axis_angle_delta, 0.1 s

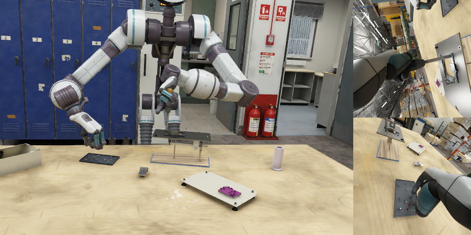R 630 -387 49, -9 8 -99, 70 71 -1, 0, tips 24 46 133, 27 71 135, 8 54 93. L 655 -28 256, 77 49 -42, -56 83 -6, 0, tips 84 -118 98, 31 -41 87, 7 -45 69. Base. Camera 1966 -312 532, -95 20 -24, 19 98 6

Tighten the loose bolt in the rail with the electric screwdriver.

right position: 0.0 0.0 0.0; thumb: 0.0 0.0 0.0; index: 0.0 0.0 0.0; middle: 0.0 0.0 0.0
left position: 0.1 0.0 -0.2; rotation: 0.73 -0.67 -0.07 0.8; thumb: -0.1 0.0 0.1; index: 0.1 -0.1 -0.6; middle: 0.0 -0.4 0.0
base: 0.0 0.0 0.0
